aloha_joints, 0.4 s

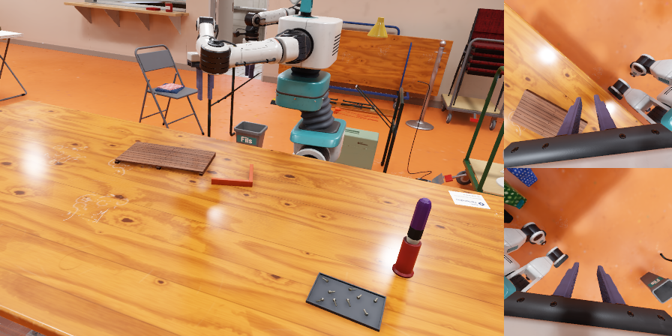R joints 116 60 -112 123 -79 84 20, 374 -249 178, 0 0 -100, 64 -77 0, 44. L joints 81 60 -72 123 -88 101 22, 375 250 179, 0 0 -100, -65 -76 0, 30. Torso joints 334. Base. Camera -251 1518 570, 28 -85 -44, -94 -34 7
[1.415, 1.050, -1.249, 2.146, -1.539, 1.770, 0.383, 0.23, 2.018, 1.039, -1.954, 2.146, -1.382, 1.459, 0.358, 0.35, 0.334, 0.000, 0.000, 0.000]

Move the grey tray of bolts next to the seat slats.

[1.414, 1.049, -1.250, 2.142, -1.539, 1.770, 0.380, 0.23, 2.016, 1.036, -1.955, 2.142, -1.381, 1.458, 0.356, 0.35, 0.334, -0.098, 0.000, -0.002]
